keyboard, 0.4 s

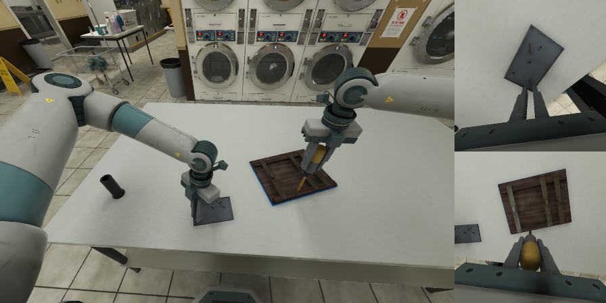R 275 413 359, 0 100 1, 100 0 -6, 35. L -108 573 265, -16 97 -18, 75 0 -66, 14. Base. Camera 612, 0 70 72, 100 0 0

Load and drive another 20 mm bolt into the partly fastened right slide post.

R> d1 f2 w2 x10
